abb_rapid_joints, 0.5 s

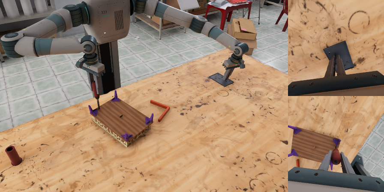R joints 90 61 -90 123 -90 90 -47, 497 -312 957, 0 0 -100, -94 -34 0, 35. L joints 68 45 -72 43 -106 94 -17, 648 583 783, -24 5 -97, -23 -97 1, 6. Torso joints 699. Base. Camera 1458 -644 1684, -66 44 -62, 55 83 0
T_ROB_R: MoveAbsJ [90.2,60.6,-89.6,123.2,-90.0,90.1,-47.5], vmax, fine, tool0;
T_ROB_R: g_MoveTo 35.5;
T_ROB_L: MoveAbsJ [68.2,44.6,-72.4,42.7,-105.7,93.5,-16.6], vmax, fine, tool0;
T_ROB_L: g_MoveTo 6.4;
Set_torso [698.7];
Set_base [0.0,0.0,0.0];

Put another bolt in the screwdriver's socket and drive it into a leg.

T_ROB_R: MoveAbsJ [89.8,60.7,-89.8,123.0,-90.2,89.7,-47.7], vmax, fine, tool0;
T_ROB_R: g_MoveTo 0.0;
T_ROB_L: MoveAbsJ [68.2,44.5,-72.7,42.7,-106.1,93.4,-16.8], vmax, fine, tool0;
T_ROB_L: g_MoveTo 8.2;
